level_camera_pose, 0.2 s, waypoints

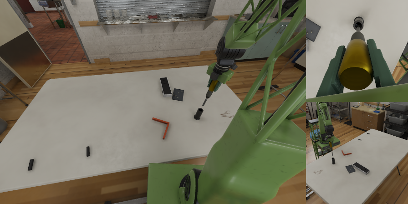R 346 448 511, 8 99 6, 55 1 -84, 34. Base. Head 2 48. Camera 747, 0 74 67, 100 0 0
R586612378508599506555501416034 B500500500 E500500

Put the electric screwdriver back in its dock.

R586612378508600506555501416000
